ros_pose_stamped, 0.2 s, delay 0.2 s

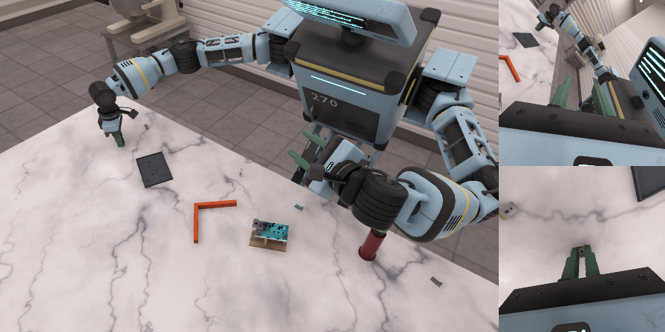R 537 -647 14, -1 0 -100, 69 72 0, 12. L 517 64 356, -41 -89 -17, -70 19 69, 40. Base. Camera 990 261 798, -58 -40 -71, -58 81 1
right_pose: {position: {x: 0.5369, y: -0.6469, z: 0.0141}, orientation: {x: -0.374, y: -0.927, z: 0.001, w: 0.003}}
right_gripper: {position: 0.0119}
left_pose: {position: {x: 0.5171, y: 0.0636, z: 0.3558}, orientation: {x: 0.627, y: -0.440, z: 0.114, w: 0.632}}
left_gripper: {position: 0.0398}
base: {forward: 0.0000, left: 0.0000, turn_left: 0.000}

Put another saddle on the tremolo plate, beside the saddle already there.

right_pose: {position: {x: 0.5370, y: -0.6469, z: 0.0181}, orientation: {x: -0.374, y: -0.927, z: 0.001, w: 0.003}}
right_gripper: {position: 0.0000}
left_pose: {position: {x: 0.5170, y: 0.0634, z: 0.3556}, orientation: {x: 0.627, y: -0.440, z: 0.114, w: 0.633}}
